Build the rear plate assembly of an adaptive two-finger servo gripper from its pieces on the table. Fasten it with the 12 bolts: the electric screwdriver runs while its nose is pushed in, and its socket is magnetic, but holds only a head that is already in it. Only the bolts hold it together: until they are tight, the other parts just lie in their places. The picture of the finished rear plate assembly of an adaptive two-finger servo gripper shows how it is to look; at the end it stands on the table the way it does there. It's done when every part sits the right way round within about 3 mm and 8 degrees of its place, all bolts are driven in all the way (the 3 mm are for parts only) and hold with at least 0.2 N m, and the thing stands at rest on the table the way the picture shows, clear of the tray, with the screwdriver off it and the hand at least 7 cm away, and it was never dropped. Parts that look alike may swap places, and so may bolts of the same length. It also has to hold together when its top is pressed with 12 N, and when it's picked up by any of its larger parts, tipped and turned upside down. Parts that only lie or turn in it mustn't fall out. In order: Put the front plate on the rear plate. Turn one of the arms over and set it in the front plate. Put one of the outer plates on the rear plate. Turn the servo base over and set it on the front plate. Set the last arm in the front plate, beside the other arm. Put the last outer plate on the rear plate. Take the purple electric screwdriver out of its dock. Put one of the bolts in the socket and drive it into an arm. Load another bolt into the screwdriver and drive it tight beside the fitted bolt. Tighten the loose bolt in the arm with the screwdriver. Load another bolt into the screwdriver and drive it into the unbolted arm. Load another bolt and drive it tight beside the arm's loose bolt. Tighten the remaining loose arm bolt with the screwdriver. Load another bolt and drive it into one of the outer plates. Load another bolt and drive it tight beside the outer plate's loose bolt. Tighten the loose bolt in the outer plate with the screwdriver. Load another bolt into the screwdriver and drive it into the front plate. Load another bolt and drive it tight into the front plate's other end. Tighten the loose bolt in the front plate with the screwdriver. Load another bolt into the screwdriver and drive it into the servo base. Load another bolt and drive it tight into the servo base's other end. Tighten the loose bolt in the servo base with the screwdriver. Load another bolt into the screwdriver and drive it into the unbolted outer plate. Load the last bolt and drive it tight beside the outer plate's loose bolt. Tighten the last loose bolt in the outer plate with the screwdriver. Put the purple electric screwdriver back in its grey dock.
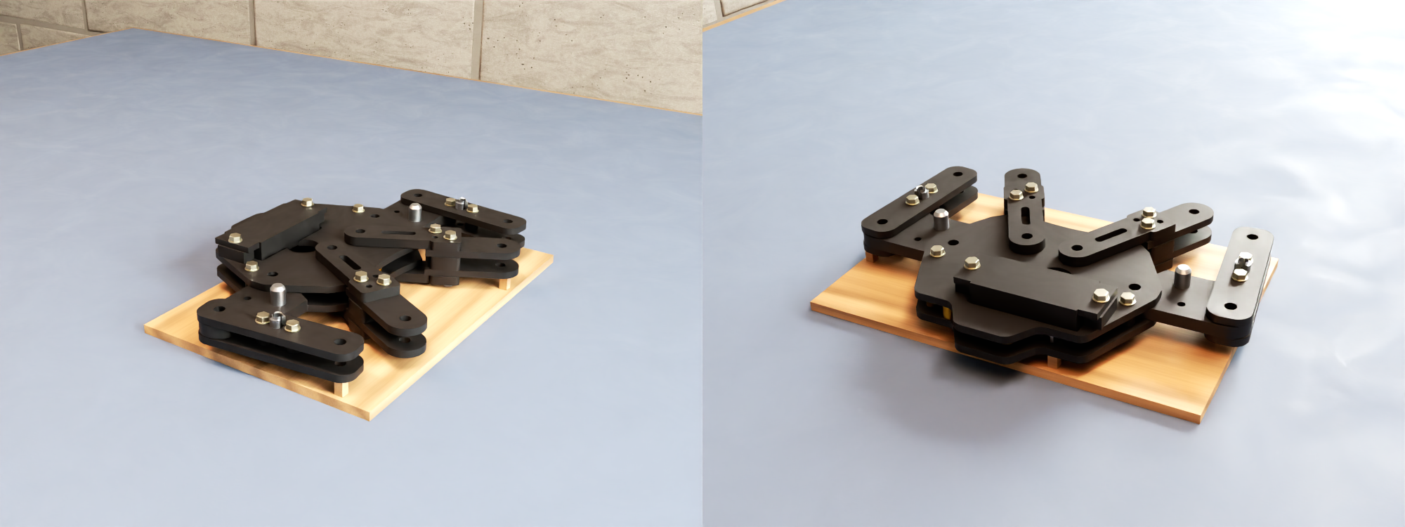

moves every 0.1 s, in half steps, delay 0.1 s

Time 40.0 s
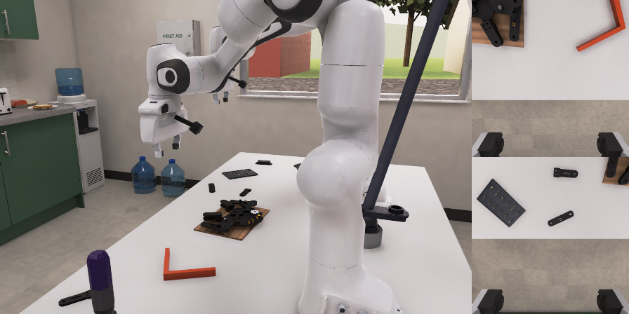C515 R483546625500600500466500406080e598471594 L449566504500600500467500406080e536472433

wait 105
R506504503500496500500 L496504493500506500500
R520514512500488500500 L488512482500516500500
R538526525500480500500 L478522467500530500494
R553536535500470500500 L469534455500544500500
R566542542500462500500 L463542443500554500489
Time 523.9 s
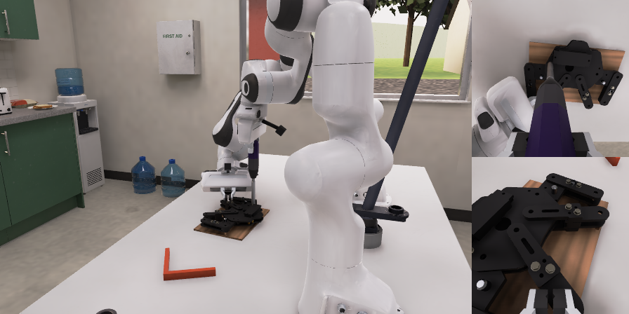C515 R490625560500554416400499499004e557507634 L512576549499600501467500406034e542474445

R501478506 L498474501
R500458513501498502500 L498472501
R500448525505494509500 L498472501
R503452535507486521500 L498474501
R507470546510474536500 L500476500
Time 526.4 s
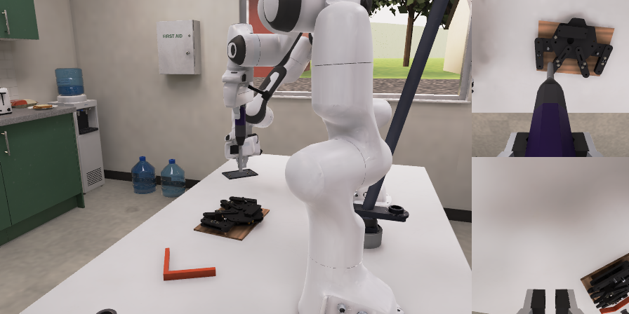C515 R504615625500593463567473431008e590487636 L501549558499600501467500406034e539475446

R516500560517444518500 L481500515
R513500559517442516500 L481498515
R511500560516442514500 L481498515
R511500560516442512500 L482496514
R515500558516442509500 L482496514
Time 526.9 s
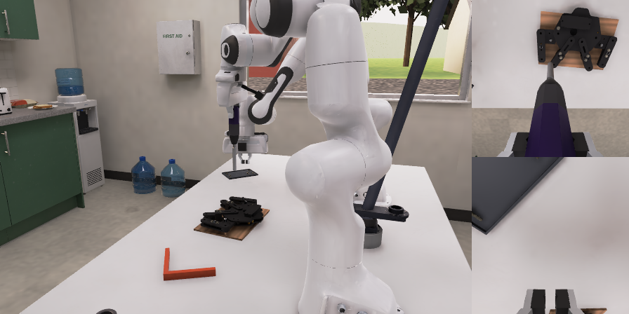C515 R508615641500598479597495475008e594487638 L495549562499600501467500406034e536477450

R514502556518440508500 L481496515
R515506558517442507505 L481496515
R514512556516444505500e510512519 L481498515
R511522546514450504500 L479498516
R509536534510464502497 L479500516
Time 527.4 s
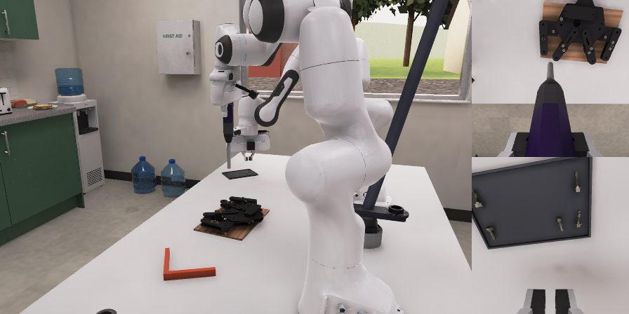C515 R512616657500600494595502531013e598488641 L490549566499600501467500406034e532479454

R507540521507478501500 L481498515
R504536512504490500500 L484498513
R500528504 L488496511
R498520501 L491498509
R500514500 L494498506
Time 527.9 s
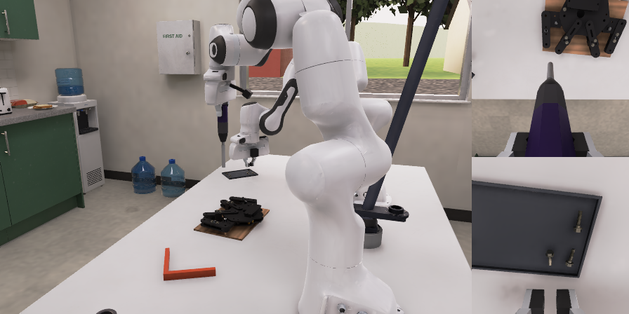C515 R513625662500600500587500550010e595494647 L486549569499600501467500406034e529482458

R500508500
hold
hold
hold
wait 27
R500508500
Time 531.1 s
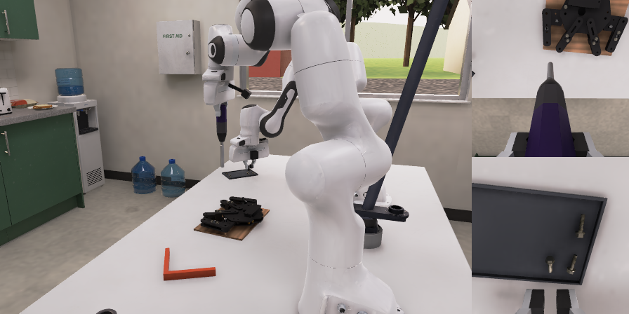C515 R513627662500600500587500549010e594495648 L485549570499600501467500406034e528482458

R500518500500502500503
R500524500
R501522502500502500500
R498516501500502500496
R498512501
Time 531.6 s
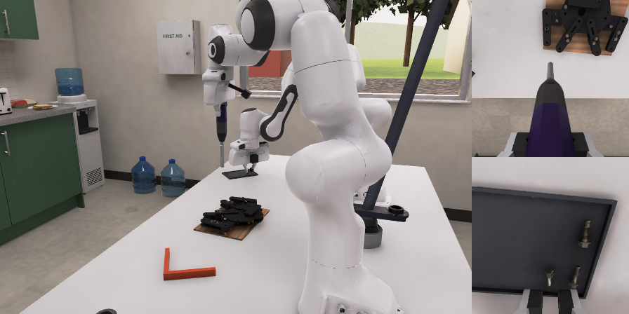C515 R513632662500600499588500548013e593498650 L485549570499600501467500406034e528482458

R498510501
R500508500
R499506498
R500506500
hold
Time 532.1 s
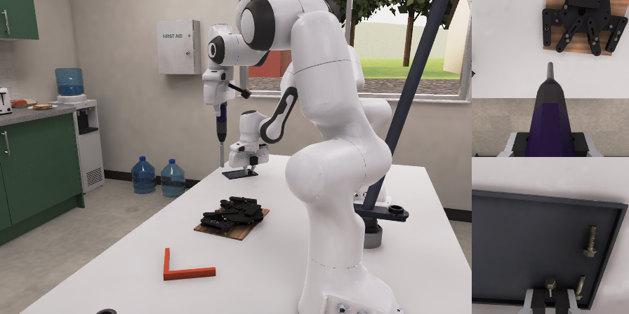C515 R513634662500600500588500548008e591500651 L485549570499600501467500406034e528482458

R500504500
R498502501501500502497
hold
R500500500500500500500
hold
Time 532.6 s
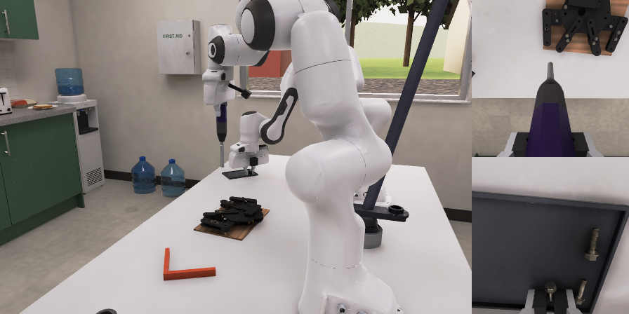C515 R513635662500600500588500548003e591500651 L485549570499600501467500406034e528482458

R500500500500500500497
hold
hold
R500500500500500500504
hold
hold
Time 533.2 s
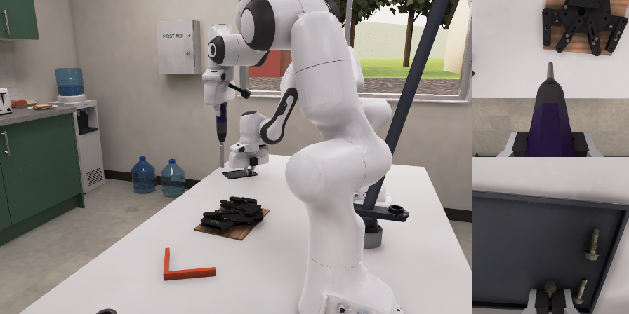C515 R513635662500600500588500548003e591500651 L485549570499600501467500406034e528482458

hold
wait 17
R500496500500500500490
R500484500
R500466500
R500446500
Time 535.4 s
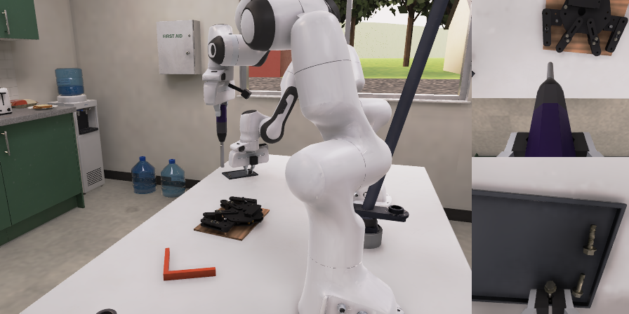C515 R513633662500600500588500548003e591499651 L485549570499600501467500406034e528482458

R499430498497504499500
R498422492494520501500
R496426480488536502500e535462463
R491450471481548503500
R489474467478558501500
